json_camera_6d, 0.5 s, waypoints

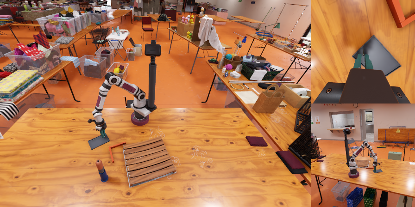R -428 263 1182, -4 78 62, -25 60 -76, 10. Camera 979, 5 -78 -62
{"arm": {"position": [-0.428, 0.263, 1.182], "rotation": [0.967, 0.189, -0.170, -0.251, 0.597, -0.762], "gripper": 0.010}}

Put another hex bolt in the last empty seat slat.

{"arm": {"position": [-0.428, 0.267, 1.185], "rotation": [0.967, 0.190, -0.169, -0.251, 0.595, -0.763], "gripper": 0.000}}
